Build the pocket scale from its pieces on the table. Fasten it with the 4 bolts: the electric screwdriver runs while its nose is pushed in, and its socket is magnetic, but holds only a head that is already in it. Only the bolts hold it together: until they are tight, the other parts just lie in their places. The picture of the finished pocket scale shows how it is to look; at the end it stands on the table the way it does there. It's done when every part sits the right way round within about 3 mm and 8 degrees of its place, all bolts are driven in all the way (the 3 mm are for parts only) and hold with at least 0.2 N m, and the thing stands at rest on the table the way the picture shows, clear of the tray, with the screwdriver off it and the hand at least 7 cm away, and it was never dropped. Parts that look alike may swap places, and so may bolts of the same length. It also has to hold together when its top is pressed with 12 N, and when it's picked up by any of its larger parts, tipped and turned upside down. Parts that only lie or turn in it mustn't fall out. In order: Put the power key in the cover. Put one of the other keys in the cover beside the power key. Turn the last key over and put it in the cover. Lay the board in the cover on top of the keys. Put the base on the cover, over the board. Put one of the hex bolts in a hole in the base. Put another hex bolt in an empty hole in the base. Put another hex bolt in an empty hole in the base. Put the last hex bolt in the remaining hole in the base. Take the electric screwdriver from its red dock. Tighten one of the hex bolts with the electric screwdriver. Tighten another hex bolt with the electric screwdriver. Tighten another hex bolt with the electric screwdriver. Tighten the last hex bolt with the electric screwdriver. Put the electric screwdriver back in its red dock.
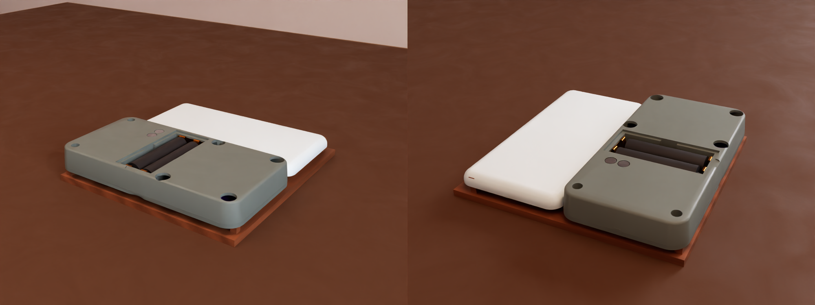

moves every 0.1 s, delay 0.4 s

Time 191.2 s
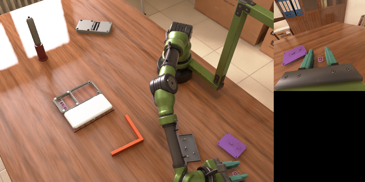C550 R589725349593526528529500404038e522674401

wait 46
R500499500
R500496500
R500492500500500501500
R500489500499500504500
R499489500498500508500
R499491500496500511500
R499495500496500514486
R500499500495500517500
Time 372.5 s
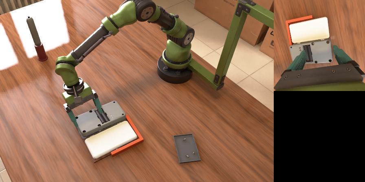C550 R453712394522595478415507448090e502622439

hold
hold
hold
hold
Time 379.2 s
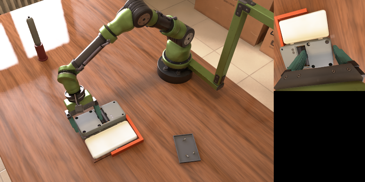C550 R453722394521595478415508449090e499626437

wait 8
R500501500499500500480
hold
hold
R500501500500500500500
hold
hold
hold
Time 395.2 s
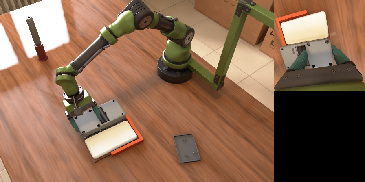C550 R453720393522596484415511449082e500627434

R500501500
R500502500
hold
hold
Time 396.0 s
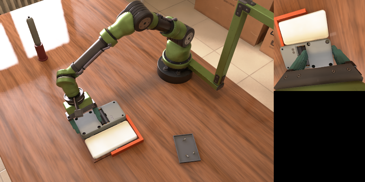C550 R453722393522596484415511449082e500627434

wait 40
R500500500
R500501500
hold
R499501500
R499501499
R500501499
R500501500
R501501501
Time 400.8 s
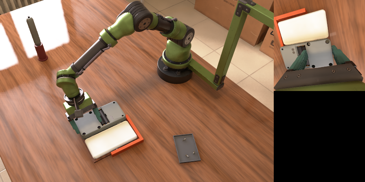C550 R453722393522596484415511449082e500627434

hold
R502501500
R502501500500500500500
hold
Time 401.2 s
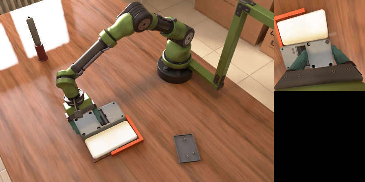C550 R453723393522596484415511449082e500628434

R501500500500500500500
R501501500
R501501501
hold
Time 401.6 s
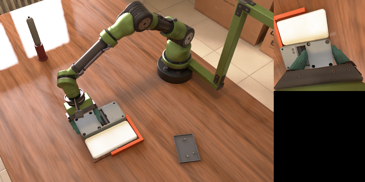C550 R453723393521596484414510449082e500628434

R500500500
hold
R500501500
hold
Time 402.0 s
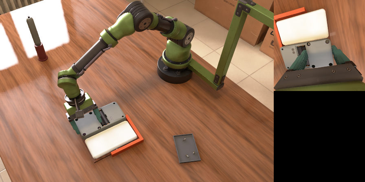C550 R453723393520597484414509449082e500627434

hold
hold
hold
hold
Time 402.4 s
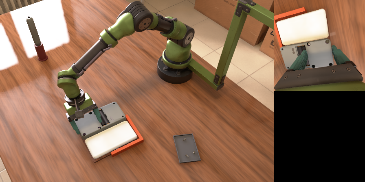C550 R453723393520597484414510449082e500627434

R500501500499499500514
R500501500499499500506
hold
hold
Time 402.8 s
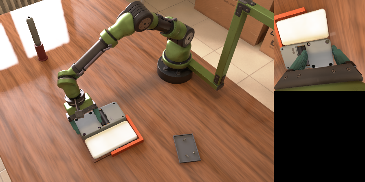C550 R453723393520597484414510449082e500627434

R500501500500500500500
hold
hold
hold
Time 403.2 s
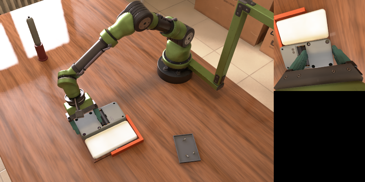C550 R453723393520596483415509449090e500627434

hold
hold
hold
hold
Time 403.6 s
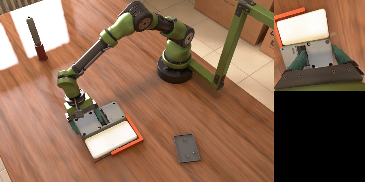C550 R453723393521596484414510449088e500627434

hold
hold
hold
hold
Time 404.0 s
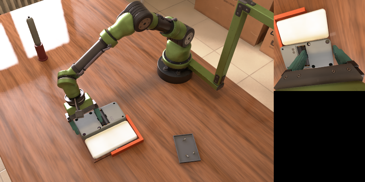C550 R453723393521596484414510449088e500627434

hold
hold
hold
hold
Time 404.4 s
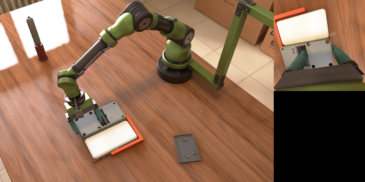C550 R453723393521596484414510449088e500628434

hold
hold
hold
hold
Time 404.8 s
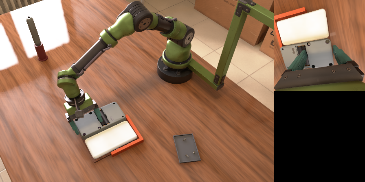C550 R453723393521596484415510449088e500628434

hold
hold
hold
hold
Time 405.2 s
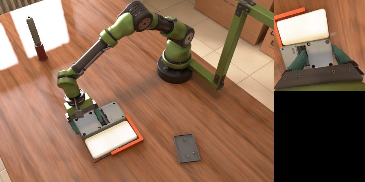C550 R453723393521596484415510449088e500628434

hold
hold
hold
hold
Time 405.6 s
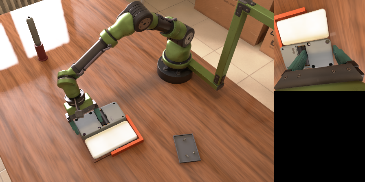C550 R453723393521596484415510449088e500628434

hold
hold
hold
hold
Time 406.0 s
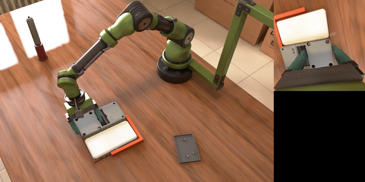C550 R453723393521596484415510449088e500628434

hold
hold
hold
hold
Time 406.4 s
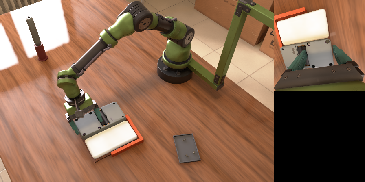C550 R453723393521596484415510449088e500628434

hold
hold
hold
hold
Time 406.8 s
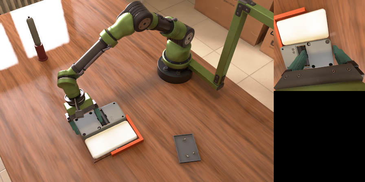C550 R453723393521596484415510449088e500628434

hold
hold
hold
hold
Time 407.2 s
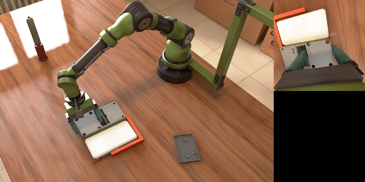C550 R453723393521596484415510449088e500628434

hold
hold
hold
hold
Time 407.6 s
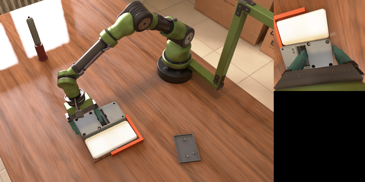C550 R453723393521596484415510449088e500628434

hold
hold
hold
hold
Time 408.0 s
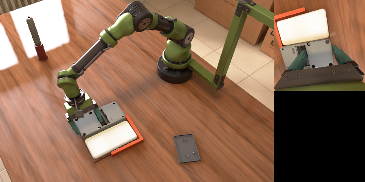C550 R453723393521596484415510449088e500628434

hold
hold
hold
hold
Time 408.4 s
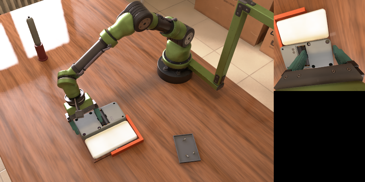C550 R453723393521596484415510449088e500628434

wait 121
R500500500
R500497500
R500493500
R500487500
R501483499500499500500
R505480497500497500500
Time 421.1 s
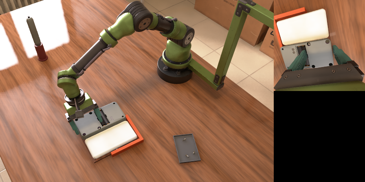C550 R453723393521596484415510449088e500627434

R511480493501495500500
R520485489501491500500
R528491486501487501460
R536496484501484501460
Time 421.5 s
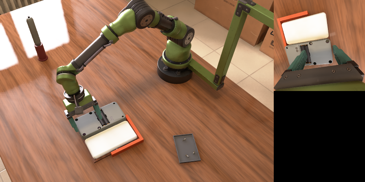C550 R454716392521596484415509447088e502624435

R540499483502482501460
R542501483502481501460
R542502485501481501467
R542502487501481501500
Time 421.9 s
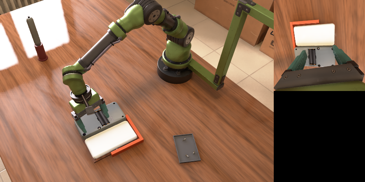C550 R465711387522597489426509434080e509621434

R542502489501481502500
R542503491501480502500
R541503492501480502500
R541504494501481501500
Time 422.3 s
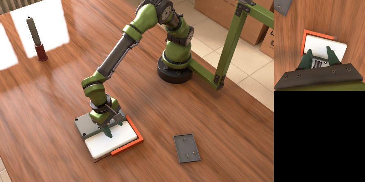C550 R483712381522598497447510416034e516618432

R540504496501481501500
R540504498501481502500
R540503499500481502500
R541503501500481502500
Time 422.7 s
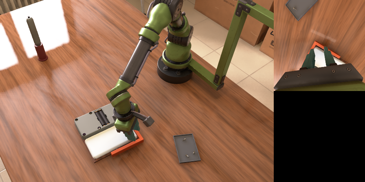C550 R501713377519598505473510404033e524616431

R540503503500481502500
R539503505500481502500
R537503506500481502500
R537504508500481501500
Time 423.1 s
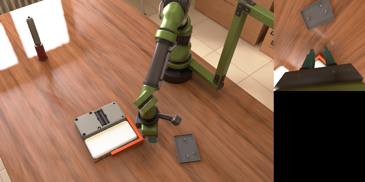C550 R518715377514599510501510400033e531613432

R535506510500482501500
R531507509500483502500
R527508508500485501500
R520509507499489501500
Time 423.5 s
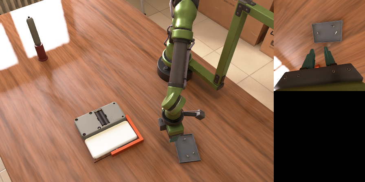C550 R534717380508599513529510405033e537611433

R513509506500493500500
R507507503500497500500
R503505501500499500500
hold
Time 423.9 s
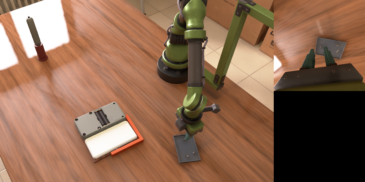C550 R545719383503599514548511413033e541611434

hold
hold
hold
hold
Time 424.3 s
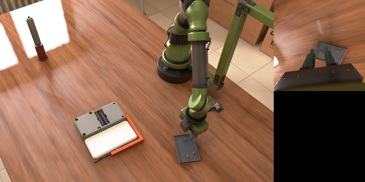C550 R548722384502599513552511415033e543611433

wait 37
R500501500
R500502500
R500504500500500500479
R500508499
R500511499
R500512499500499500500
R500511500
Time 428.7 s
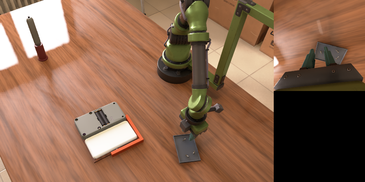C550 R548723384502599513551511415033e543612433

R500508500
R500504500
R500502500
hold
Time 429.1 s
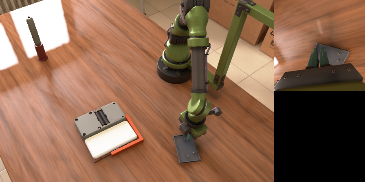C550 R547727384502599514552511415012e542613430

hold
hold
hold
hold
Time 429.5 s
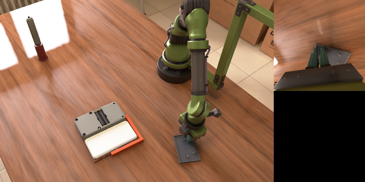C550 R548729384502599514552511415012e542614429

hold
hold
hold
hold
hold
hold
hold
R500500500500500500489
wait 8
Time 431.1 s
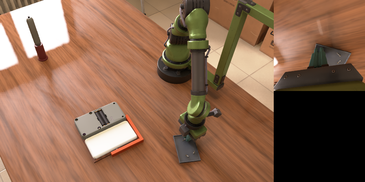C550 R548729384502599514552511415005e542614429

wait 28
R500496500
R500491500
R498486501500501499500
R495482503501502498500
R490479504502504497500
R486479504503507495500
R479484506504510492500
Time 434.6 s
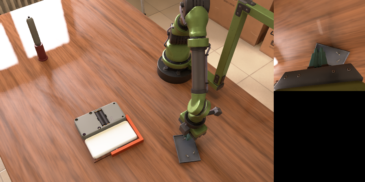C550 R547726384502599513552510415005e542613431

R475490510504512489500
R472495511504513488500
R472497510504513488500
R471497509503513487500
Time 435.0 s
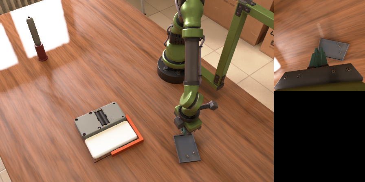C550 R541717386512598517544510411005e538610436

R470496509502514487500
R470496509502514487500
R471496510502513487500
R471496509501513487500
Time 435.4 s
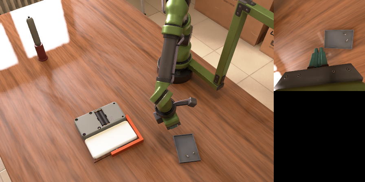C550 R529715390533593517528508404005e528611437

R470496509500513487500
R469496508499513487500
R470496507499513487500
R470496508498513487500
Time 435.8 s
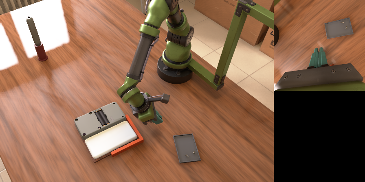C550 R517713394553584511509507401005e517614438

R469496508497514487500
R468496508497514487500
R468497507497513488500
R468497507496513488500
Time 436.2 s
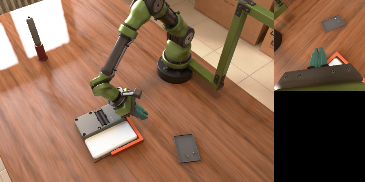C550 R505712397567574499493505400005e508617439

R468497506495513488500
R467497506494513488500
R467497506494513488500
R467497506493513488500
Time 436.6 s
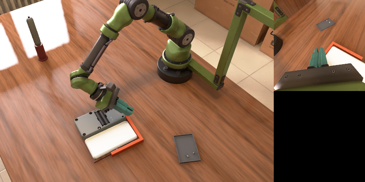C550 R490710401579558479472504404005e493625445

R467497506493513489500
R466497507492513489500
R465497506492513490500
R467499506492512491500
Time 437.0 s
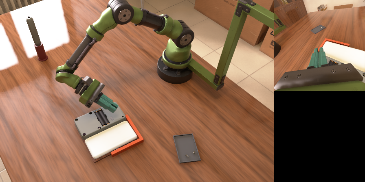C550 R476709403582540459455502411005e482635452

R471502506492511492500
R478506504494509494500
R484510502496506496500
R491512502498504497500
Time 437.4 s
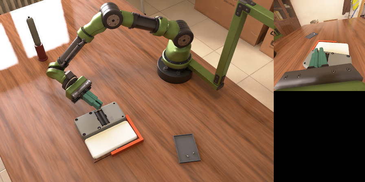C550 R461708406577522441439500421005e474646460

R496513502
R499511501
R500508500
R500504500
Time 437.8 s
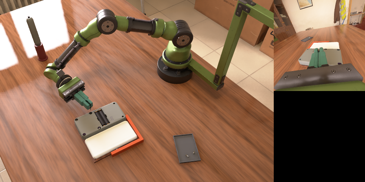C550 R454711407572512432432500427005e470655464

hold
hold
R500500500499500500500
hold
